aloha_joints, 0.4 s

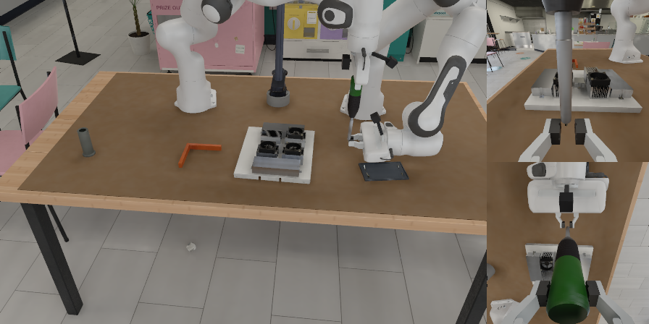R joints 39 42 31 63 -20 80 -23, 452 271 325, 0 0 -100, 100 0 0, 37. L joints -69 47 46 139 50 66 23, 449 280 104, 0 -100 -1, -100 0 0, 15. Camera 1746 107 939, -80 -12 -59, -13 99 -3
[-1.203, 0.821, 0.808, 2.428, 0.879, 1.156, 0.396, 0.18, 0.689, 0.734, 0.535, 1.094, -0.356, 1.394, -0.402, 0.46]

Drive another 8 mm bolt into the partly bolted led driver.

[-1.222, 0.780, 0.791, 2.415, 0.834, 1.173, 0.376, 0.18, 0.613, 0.598, 0.563, 1.299, -0.317, 1.327, -0.398, 0.00]
